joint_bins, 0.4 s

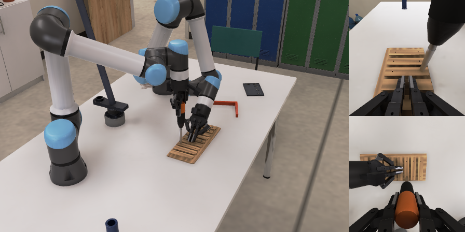R joints 33 2 110 113 91 34, 390 -49 199, 2 0 -100, -2 -100 0, 33. L joints 15 28 133 178 42 112, 428 -7 40, -2 -76 -64, -100 2 0, 8. Camera 1014 -1300 1013, -40 76 -52, 89 45 -2

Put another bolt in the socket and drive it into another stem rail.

128 128 129 129 128 128 44 128 128 128 128 128 128 27
